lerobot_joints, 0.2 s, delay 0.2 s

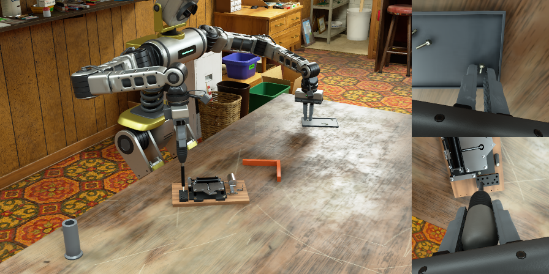R joints 107 85 -97 107 -85 96 -18, 372 -423 197, 3 3 -100, 64 -77 -1, 32. L joints 57 65 -69 88 -105 81 -57, 444 403 15, 0 3 -100, -98 -20 0, 11. Torso joints 356. Base. Camera 1278 -1694 853, -50 78 -38, 84 53 -2
{"right_j1.pos": 106.8, "right_j2.pos": 85.1, "right_j3.pos": -97.1, "right_j4.pos": 106.7, "right_j5.pos": -84.6, "right_j6.pos": 96.4, "right_j7.pos": -17.7, "right_grip.pos": 29, "left_j1.pos": 56.9, "left_j2.pos": 64.6, "left_j3.pos": -69.0, "left_j4.pos": 87.8, "left_j5.pos": -104.9, "left_j6.pos": 81.3, "left_j7.pos": -56.6, "left_grip.pos": 10, "t1.pos": 355.9, "forward.pos": 0.0, "left.pos": 0.0, "turn_left.pos": 0.0}

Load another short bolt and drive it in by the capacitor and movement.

{"right_j1.pos": 106.9, "right_j2.pos": 85.0, "right_j3.pos": -97.0, "right_j4.pos": 106.7, "right_j5.pos": -84.5, "right_j6.pos": 96.6, "right_j7.pos": -17.6, "right_grip.pos": 0, "left_j1.pos": 56.8, "left_j2.pos": 64.6, "left_j3.pos": -69.0, "left_j4.pos": 87.7, "left_j5.pos": -104.9, "left_j6.pos": 81.1, "left_j7.pos": -56.6, "left_grip.pos": 0, "t1.pos": 355.9, "forward.pos": 0.0, "left.pos": 0.0, "turn_left.pos": 0.0}
